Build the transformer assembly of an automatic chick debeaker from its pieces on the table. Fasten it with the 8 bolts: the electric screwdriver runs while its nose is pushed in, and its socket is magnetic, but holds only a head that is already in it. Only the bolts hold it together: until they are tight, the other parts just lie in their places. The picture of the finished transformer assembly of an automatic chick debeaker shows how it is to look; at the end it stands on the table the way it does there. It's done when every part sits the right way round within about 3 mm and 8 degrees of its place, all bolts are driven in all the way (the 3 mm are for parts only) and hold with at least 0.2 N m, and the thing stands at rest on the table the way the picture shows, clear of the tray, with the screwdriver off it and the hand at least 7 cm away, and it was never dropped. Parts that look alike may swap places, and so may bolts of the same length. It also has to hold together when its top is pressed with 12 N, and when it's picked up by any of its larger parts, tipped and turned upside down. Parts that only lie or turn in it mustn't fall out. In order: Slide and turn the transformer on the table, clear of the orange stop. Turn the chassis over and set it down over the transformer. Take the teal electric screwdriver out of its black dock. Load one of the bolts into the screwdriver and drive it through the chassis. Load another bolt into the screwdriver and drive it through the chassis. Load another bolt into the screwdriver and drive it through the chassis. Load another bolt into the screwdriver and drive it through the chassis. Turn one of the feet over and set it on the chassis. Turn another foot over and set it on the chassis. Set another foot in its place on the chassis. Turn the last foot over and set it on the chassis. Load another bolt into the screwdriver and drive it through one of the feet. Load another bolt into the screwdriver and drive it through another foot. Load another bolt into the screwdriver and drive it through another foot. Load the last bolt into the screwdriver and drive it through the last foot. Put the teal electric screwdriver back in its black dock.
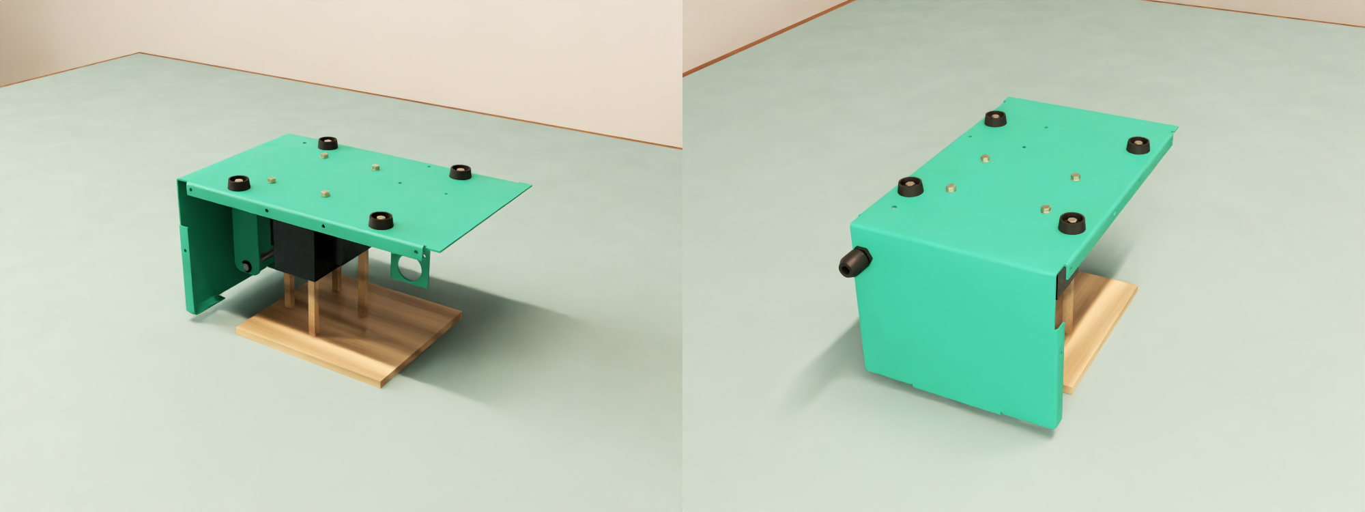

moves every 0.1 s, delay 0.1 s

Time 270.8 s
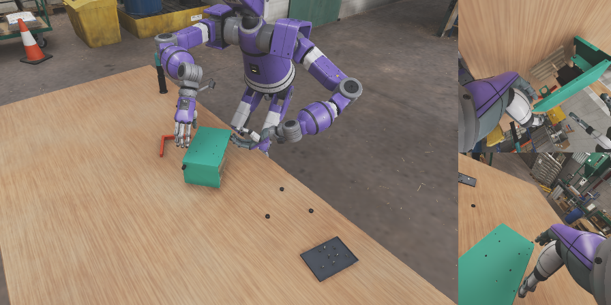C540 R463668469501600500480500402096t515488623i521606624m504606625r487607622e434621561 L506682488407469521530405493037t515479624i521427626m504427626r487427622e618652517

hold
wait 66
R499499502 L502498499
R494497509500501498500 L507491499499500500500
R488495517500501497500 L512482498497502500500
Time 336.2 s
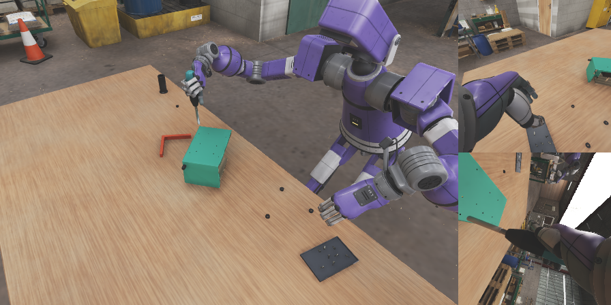C540 R455636488422538450552493415000t563597579i521545590m505537583r490530570e531653567 L564648368490590542591491541042t515484625i520421626m504432623r487429621e657636366

Lt500525498i495478497m502519458r502525455
Li497487497m501507474r502511464
Lm500500487r501501479
Lm500500495
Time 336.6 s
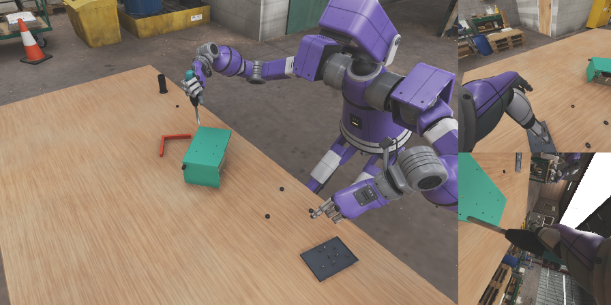C540 R455636488422538450552493415000t563597579i521545590m505537583r490530570e531653567 L564648368490590542591491541070t515511623i515395624m506457578r490460573e657636366

Lr500500495
Lr500500498
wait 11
Lt500497501i500501500
L504511497499500500500t500492501i500505501
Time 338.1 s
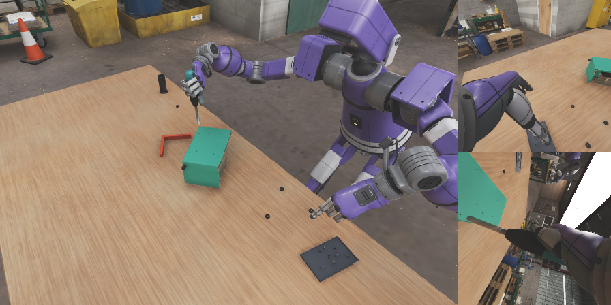C540 R455636488422538450552493415000t563597579i521545590m505537583r490530570e531653567 L564648368490590542591491541071t515512623i515395624m506457575r490460566e657636366

L510527492498499501500i500505501
L515536490497499502500t500489500i499507500
L516537490497499502500t500495500i499507499
L516536489497499502500t500493499i500506499
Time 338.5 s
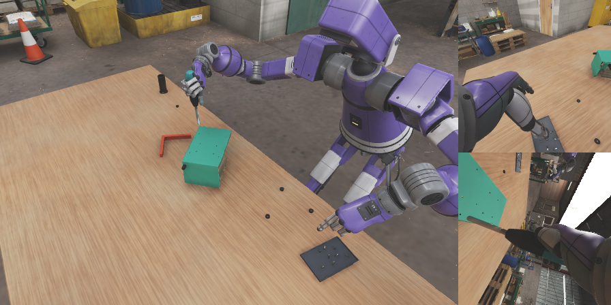C540 R455636488422538450552493415000t563597579i521545590m505537583r490530570e531654567 L568660364489591539591493542055t515501624i515405627m506457575r490460566e665637368

L516538489497499501500t500492494i500508491
L516538488497499501500t501488487i501511484
L516537488497499502500t501488484i501511483
L516537488497499502500t501490488i501509490
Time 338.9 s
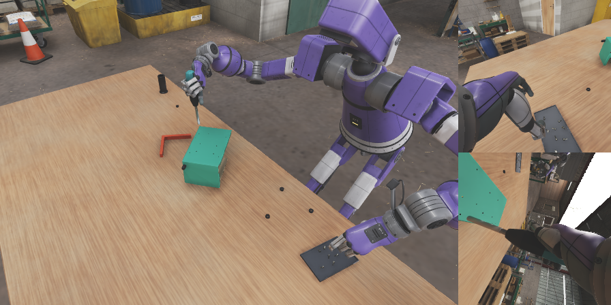C540 R455636488422538450552493415000t563597579i521545590m505537583r490530570e531654567 L575676359486593535590497543036t516489616i515419614m506457575r490460566e675634372

L516537488496499501500t501488493i501510496
L514535489497498501500i501510499
L512532490498499501500t501489499i501512500
L509522493498499501500i502512500
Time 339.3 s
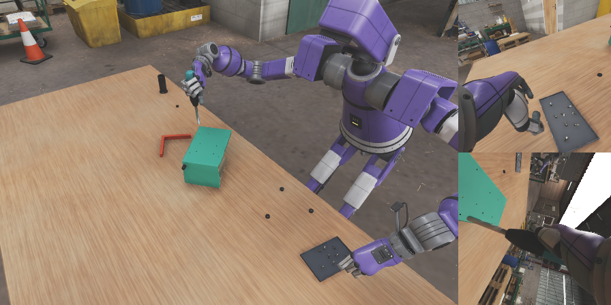C540 R455636488422538450552493415000t563597579i521545590m505537583r490530570e531654567 L581692354483594531589501545017t517476606i517431608m506457575r490460566e679631374

Li501505500
L501501500t501496500i501505500
Lt500494500i500502500
Lt500502499i501505498m500499499
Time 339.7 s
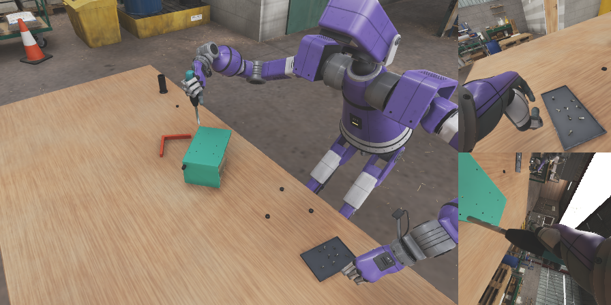C540 R455636488422538450552493415000t563597579i521545590m505537583r490530570e531653567 L582696353482594529589502545006t518469606i518440608m506457574r490460566e680631374

Lt501493496i502512494m500500497r500500497
Lt502486491i503517489m500500497
Lt502484492i503514491m500500497r500500497
Lt499503503i498491505m500500502r500500502
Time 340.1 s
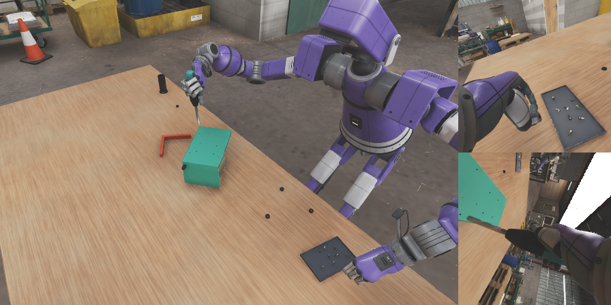C540 R455637488422538450552493415000t563597579i521545590m505537583r490530570e531653567 L583696353483594529589502545000t518462603i520450603m506457572r490460563e680631374

Lt499503503
hold
Lt499502502
Lt500501501
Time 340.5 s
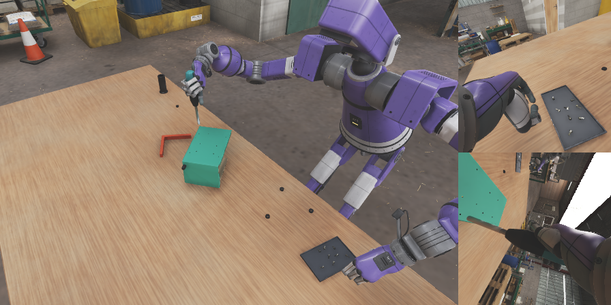C540 R455637488422538450552493415000t563597579i521545590m505537583r490530570e531653567 L583696353483594529589502545000t518464606i518442608m506457574r490460566e680631374

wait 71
L499500501500501500500
L494506506499508499500
L488512512498516498500
L486515515497520498500e482527497
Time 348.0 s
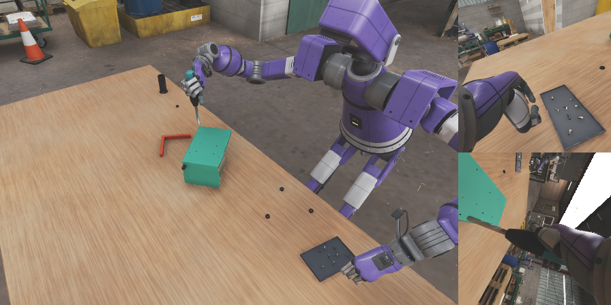C540 R455636488422538450552493415000t563597579i521545590m505537583r490530570e531653567 L582697354485594530591502541001t518465606i518442608m506457574r490460566e679634374

L486514516497520498500
L487513515497518498500
L489512513498516498500
L493507508499510499500
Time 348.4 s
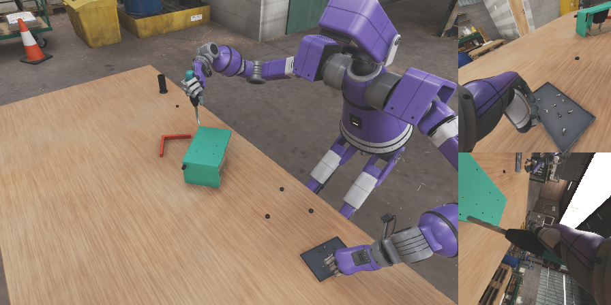C540 R455637488422538450552493415000t563597579i521545590m505537583r490530570e531653567 L576703361496596528599500513001t518465606i518442608m506457574r490460566e670646373

hold
hold
hold
hold
hold
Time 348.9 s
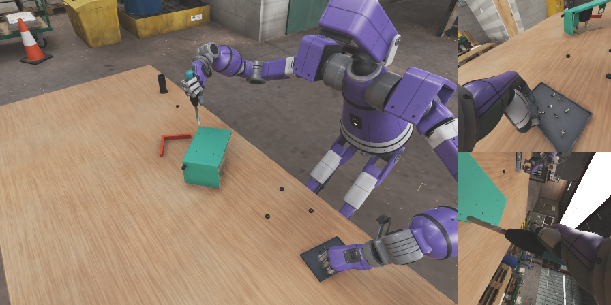C540 R455636488422538450552493415000t563597579i521545590m505537583r490530570e531653567 L574705363500596528600499504001t518465606i518442608m506457574r490460566e667649373

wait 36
Li500499500
L500504506t500501500i500498500
L501510517i500499500
L501514520i500499500
L500514514
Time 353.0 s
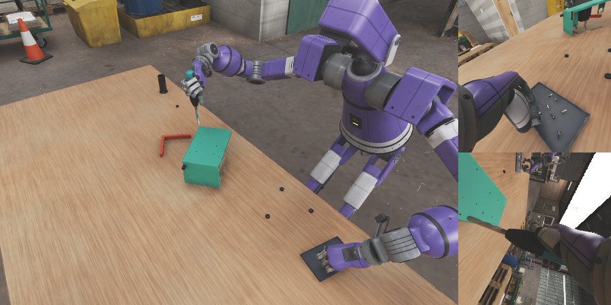C540 R455637488422538450552493415000t563597579i521545590m505537583r490530570e531654567 L574707366500596528600499504002t518466606i518440608m506457574r490460566e668649373

L499511508
L500507503
L500504500
L500503500
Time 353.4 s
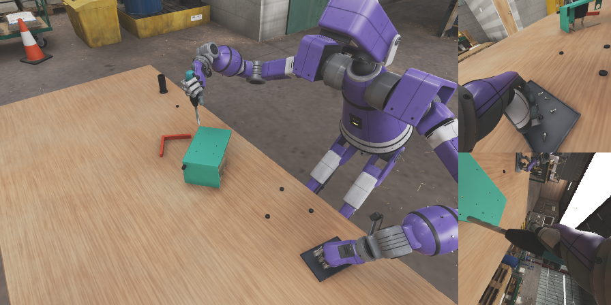C540 R455637488422538450552493415000t563597579i521545590m505537583r490530570e531654567 L574712370500596528600499504003t518466606i518440608m506457574r490460566e668651374

L500502500
L501502500
hold
Li499499500
Lt500501501
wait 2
Lt500500501i500501501
Lt500496501i501504501
hold
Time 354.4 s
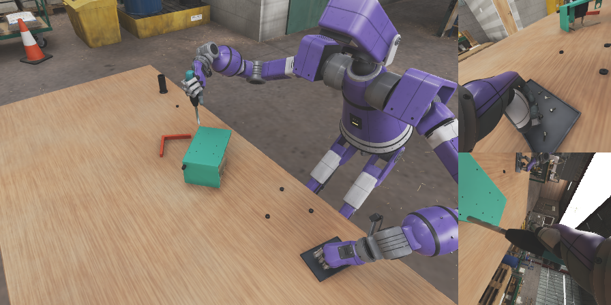C540 R455636488422538450552493415000t563597579i521545590m505537583r490530570e531654567 L574712370499596528600500504002t518466606i518440607m506457574r490460566e668651374

Li501505500
Li500505500
Lt499499500i500505500
Lt500503500i500501500
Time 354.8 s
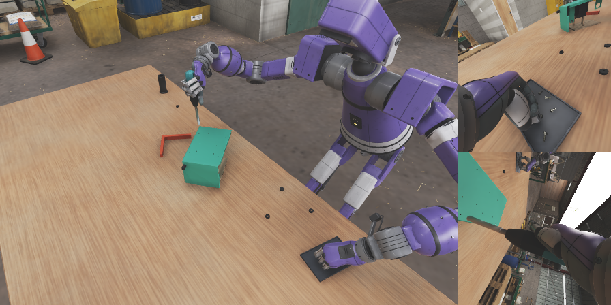C540 R455636488422538450552493415000t563597579i521545590m505537583r490530570e531654567 L574712370499596528600500504000t518462606i519445608m506457574r490460566e668651374

Lt500501500i500501500
Lm500500499r500500499
hold
hold
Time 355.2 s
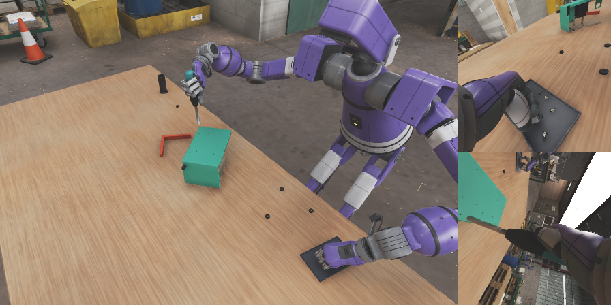C540 R455636488422538450552493415000t563597579i521545590m505537583r490530570e531654567 L574713370499596528600500504000t518462606i519447608m506457573r490460565e668651374

Lr500500499
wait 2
Lt500499500i500501500m500500499
L500500500i500502499m500500498r500500499
L500498500t500498499m500500497r500499498
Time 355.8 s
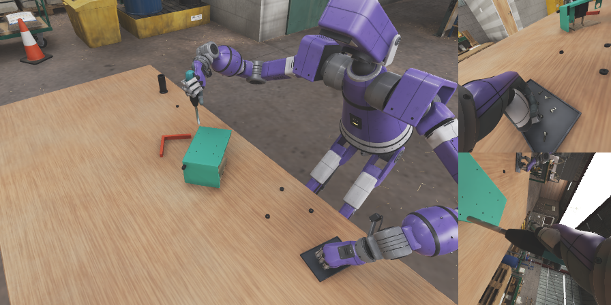C540 R455636488422538450552493415000t563597579i521545590m505537583r490530570e531654567 L574713370499596528600500504000t518462606i519448608m506457573r490460564e668651374

L500497500
L501495499m500499498r500499498
L501494499r500500498
L500493500m500500499
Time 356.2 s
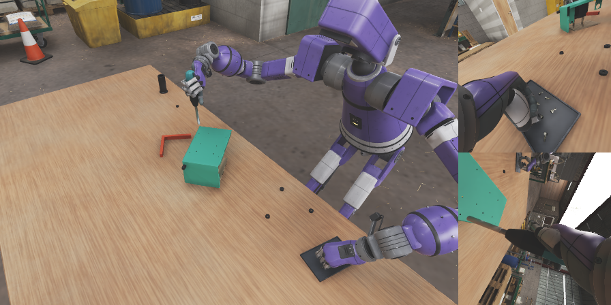C540 R455637488422538450552493415000t563597579i521545590m505537583r490530570e531654567 L574711370500596528600499504000t518462606i519448607m506457570r490459562e669650374

L500496500m500500499
hold
hold
hold
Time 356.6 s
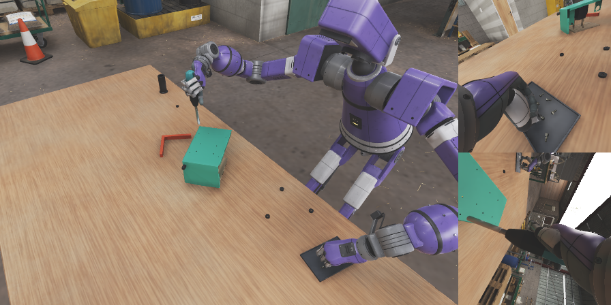C540 R455636488422538450552493415000t563597579i521545590m505537583r490530570e531654567 L574710370499596528600499504000t518462606i519448607m506456568r490459561e669650374

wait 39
R500495500 L499494501
R500488501 L496484502501500500500
R501482499 L489476503504500500500
R502478496499499499500 L481472507508500500500
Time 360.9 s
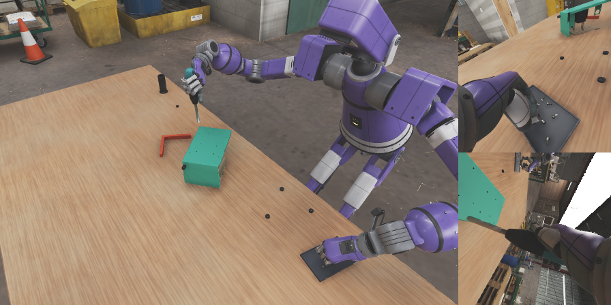C540 R455633488422538450552493415000t563597579i521545590m505537583r490530570e531652567 L573705370499596529600499504000t518462606i519448607m506456568r490459561e669649374

R504476489497498499500m500500492 L476471509510500501500
R506476481495497498500 L472471510511500501500
R507478475493496498500r499502493 L470472511512499501500
R507479472492495498500 L468474513513498502500
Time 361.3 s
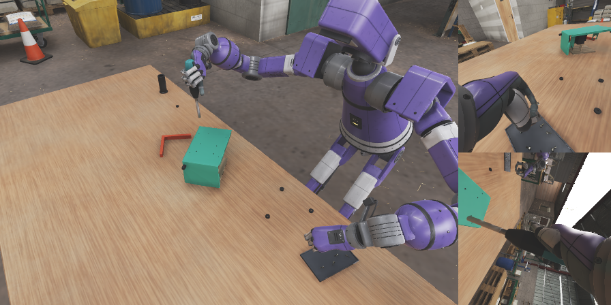C540 R457624483424536446554489417000t563597579i521545590m505536583r490530570e527648565 L564694374499591541600499504000t518462606i519448607m506456568r490459561e660652372

R508480471492495498500 L467476514514497503500
R509481471492495498500i500498493 L467478515515495504500
R510485470492495497500 L466481515515493505500e477508502
R510492468492495497500m500500492 L466484515516492505500
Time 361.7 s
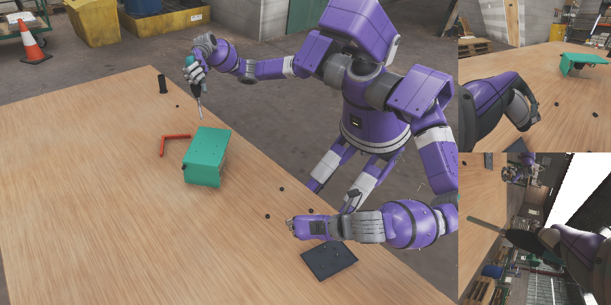C540 R461615468430531436560476424000t563597579i521544590m505536583r489529570e521648557 L547681382492578561599502510000t518462606i519448607m506456568r490459561e647656372

R510498466492495498500 L465485516516492505500
R510502467492495498500 L466486516516492506500
R511503467492495498500 L466485515516492506500t500499500
R510505466493495498500r500502493 L466485515516492505500
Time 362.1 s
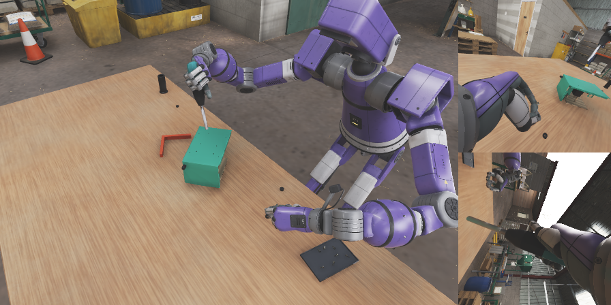C540 R465614453436524427564465432000t563597579i521544590m505536582r489529570e518653547 L531674390479560577597506522000t518462606i519448607m506456568r490459561e638661374

R510505465493495498500e499513475 L465485514515491505500
R510505464492495498500 L464487515516491505500i501502499
R510504465492496498500i500498492m500500492 L465487515516491505500
R509504465493496498500r499502493 L466487516516492506500i500502499e479509512
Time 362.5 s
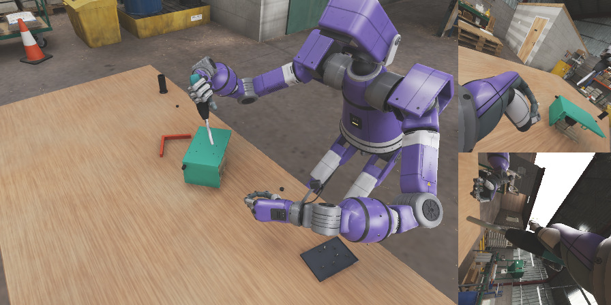C540 R469616437442516420568456441000t563597579i521544590m505536582r490529569e518660535 L515667397465538586593505536000t518462606i520449607m506456568r490459561e627666379

R508503468493496498500 L467488516515492506500t500498499
R509503470493495498500 L467488516515492505500
R508503474494496498500 L469489514514492504500
R507502479496497498500m500500492 L474490511511493504500
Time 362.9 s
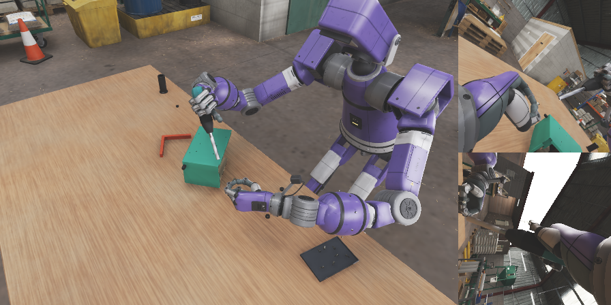C540 R473618423448509415571449451000t563597579i521544590m505536582r489529569e519665521 L500661404453515587588502547000t518462606i519449607m506456568r490459561e618670385

R506501485497498499500 L483493508507495503500
L493497503503498501500
R501500499i500498492r500502493
hold
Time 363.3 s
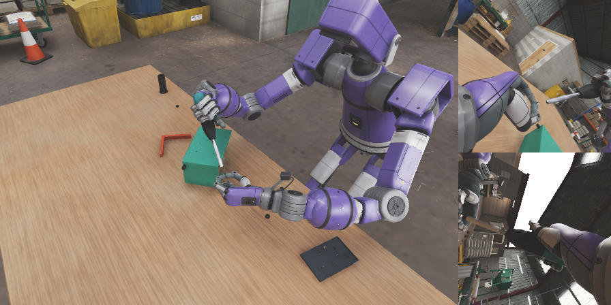C540 R475618418450506414571446455000t563597579i521544590m505536582r489529569e521667515 L494658406448505585585500552000t518462606i519449607m506456568r490459561e612672390

hold
Rr499502493
hold
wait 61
R501501498
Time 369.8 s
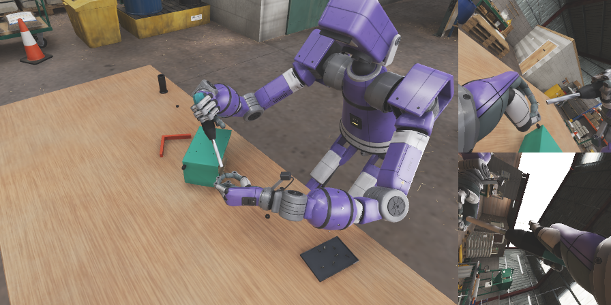C540 R475618418450506414571446455000t563597579i521543589m505535582r489528568e521667515 L494658406448505585585500552000t518462606i519449607m506456568r490459561e612672389

R502505494
R503507493
R503506496
R501504499 L500499500
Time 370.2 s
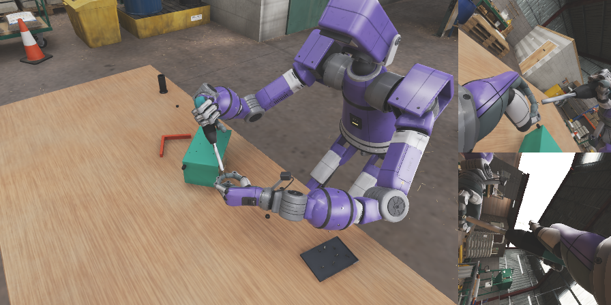C540 R475621415450506414571446455000t563597579i521543589m505535582r489528568e522668514 L494658406448505585585500552000t518462606i519449607m506456568r490459561e612672389

R500502499
R500501499
R501501500m500500492
hold
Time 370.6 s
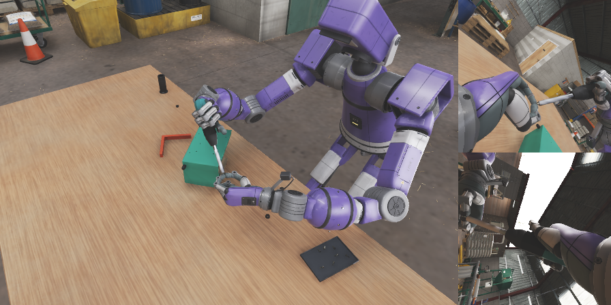C540 R476622415450506414571446455000t563597579i521543589m505535582r489528568e522669513 L494658406448505585585500552000t518462606i519449607m506456568r490459561e612671389

hold
hold
R501500499i500498492r500502493
hold
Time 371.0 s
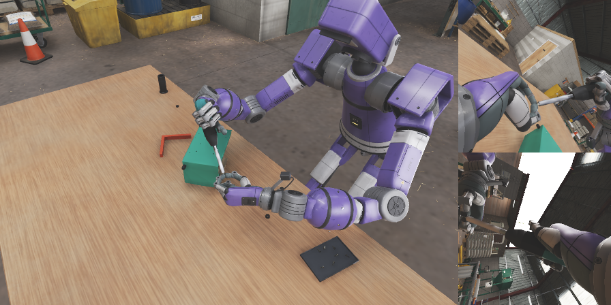C540 R476622415450506414571446455000t563597579i521543589m505535582r489528568e523669513 L494658406448505585585500552000t518462606i519449608m506456568r490459561e612671389

R501500500
Rm500500492
Rr499502493
hold
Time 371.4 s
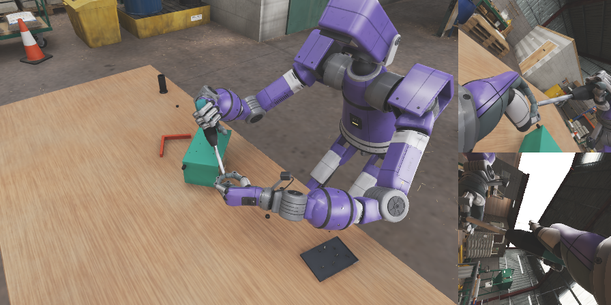C540 R476622415450506414571446455000t563597579i521543589m505535581r490528568e523669513 L494658406448505585585500552000t518462606i519449608m506456568r490459561e612671389

hold
Rm500500492
Rr500502493
Lt501496498i501504497m500500499r500499499
Lm500500497r500499498
Rr499502493 Lr500499497
Lm500500497
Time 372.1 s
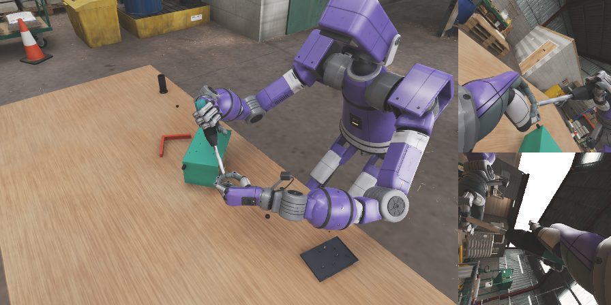C540 R476622415450506414571446455000t563597579i521542589m505534581r490528568e523669513 L494658406448505585585500552000t518462606i519449607m506456567r490458560e612671389

Lm500499498r500499498
Lm500499498r500499498
Ri500498492
hold
Rm500500492 Lm500500499
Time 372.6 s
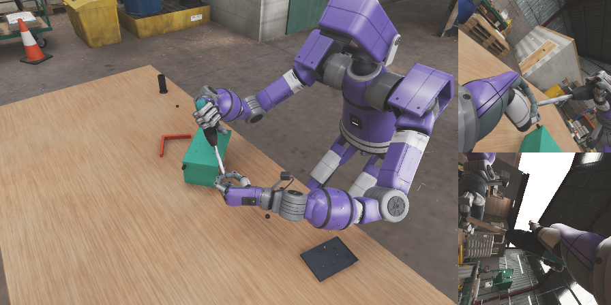C540 R476622415450506414571446455000t563597579i521542589m505534581r489528567e523669513 L494658406448505585585500552000t518461606i519449607m507455563r490457556e612671389

Rr500502493
hold
R500499499m500500491
R501499499
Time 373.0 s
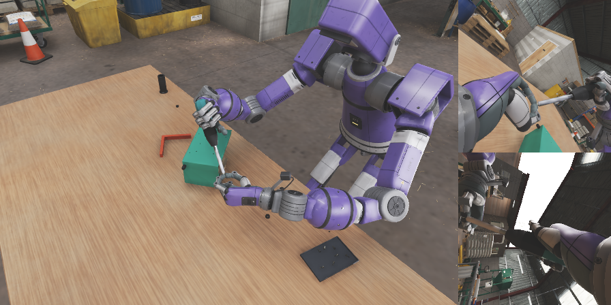C540 R476622415450506414571446455000t563597579i521542589m505534581r490527567e523669513 L494658406448505585585500552000t518461606i519449607m507455563r490457556e612671389

R501499499r499502492 Li501504498
R501500499
R501500499
R502499497502501500500e496496505
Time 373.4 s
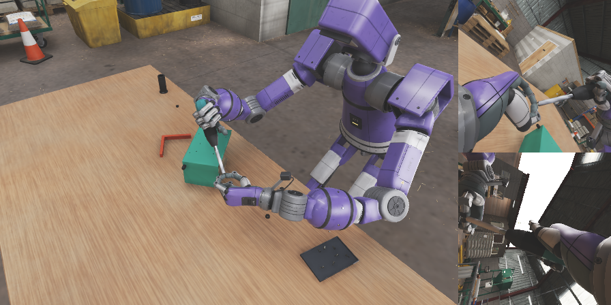C540 R476622415450506414571446455000t563597579i521542589m505534580r489527567e523669513 L494658406448505585585500552000t518461606i520449607m507455563r490457556e612671389

R503497495506504501500
R503496494509507501500i501498492
R503496493511509500500
R504497493512512499500
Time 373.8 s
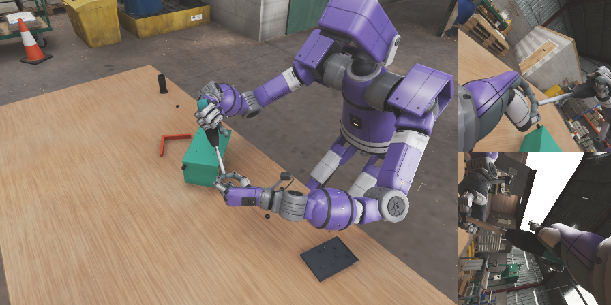C540 R477621412444514418568451445000t563597579i521541589m505534580r489527566e519665516 L494658406448505585585500552000t518461606i520449608m507455563r490457556e612672389

R504498495511513499500
R503498496510514499500
R502499497510516498500
R502499497510518498500
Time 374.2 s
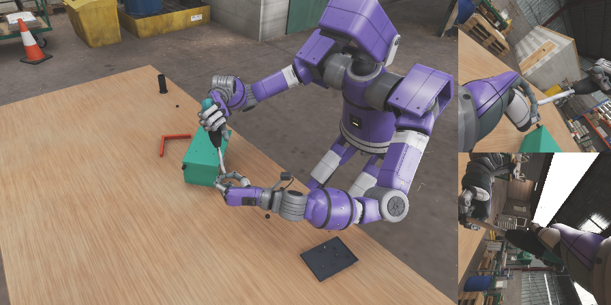C540 R478621411429527435554461425000t563597579i521541589m505533580r489527566e515658517 L494658406448505585585500552000t518461606i520449608m507455563r490457556e612672390

R502499497510518498500
R502499498509518498500
R502500500508518498500r500503493
R501501501507518497500 Lt502496499
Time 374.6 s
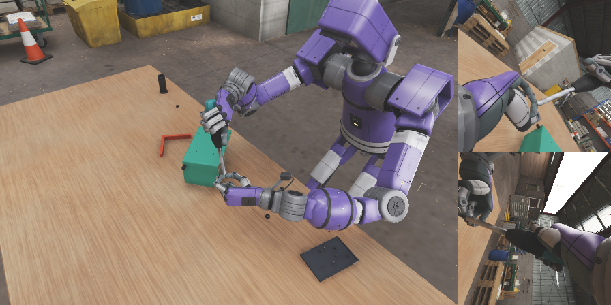C540 R478621411416537459531470410000t563597578i521541589m505533580r489527566e516658507 L494658406448505585585500552000t517461606i520449608m507455563r490457556e612672390

R500502503505518496500
R500502505504518496500 Li500505497
R500502506504518496500
R500502505504518496500
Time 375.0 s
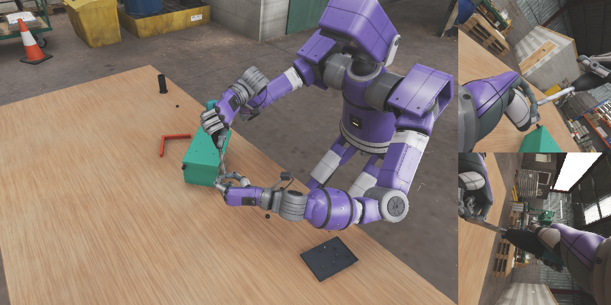C540 R477621413411544485504475403000t563597578i521541589m505534580r489527566e517656497 L494658406448505585585500552000t517461606i519448608m507455562r490457556e612672389

R501502504504518496500
R502502504503515496500e507496480
R502500502502508498500
Rr499503493
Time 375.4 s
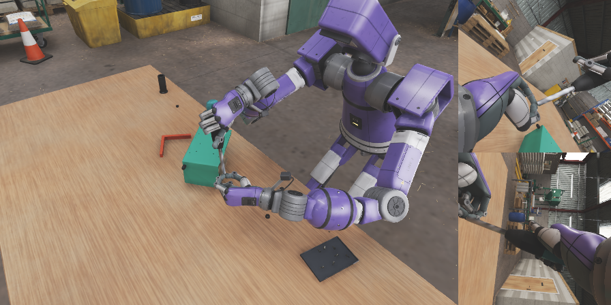C540 R478622416413549507480479404000t563597578i521541589m505533580r489526566e519653489 L494658406448505585585500552000t517461606i519449608m507455562r490457556e612672389

hold
R500500500
hold
hold
hold
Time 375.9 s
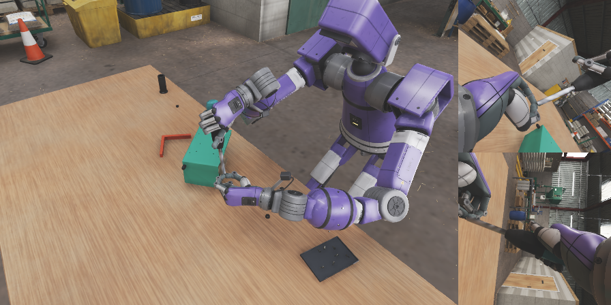C540 R478622416413549508479480404000t563597578i521541589m505533580r489526565e520653487 L494658406448505585585500552000t517461606i519449608m507455562r490457556e612672389

hold
hold
R501499500
R500498501
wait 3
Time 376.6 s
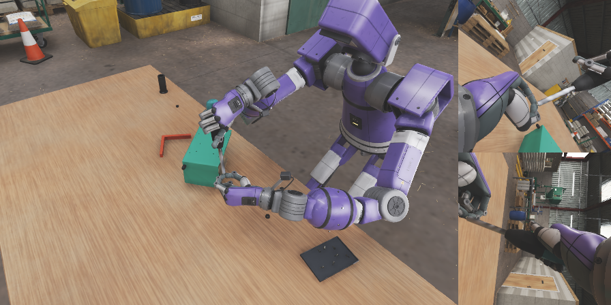C540 R478622416413549508480480404000t563597578i521541589m505533580r489526565e519653487 L494658406448505585585500552000t517461606i519449608m507455562r490457556e612671389

hold
hold
R501499500
hold
